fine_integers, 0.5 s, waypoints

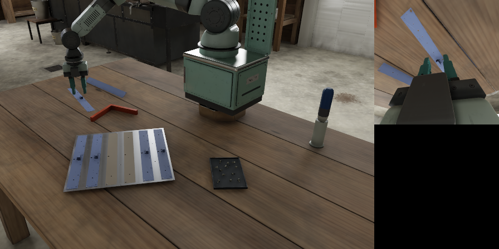R 355 -497 51, 0 0 -100, 83 -56 0, 34. Camera 975 748 609, -63 -61 -48, -70 72 0
35519,-49702,5124,27731,14743,-1,3366

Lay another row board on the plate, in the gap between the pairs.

34781,-50774,5099,30878,5745,25,3366
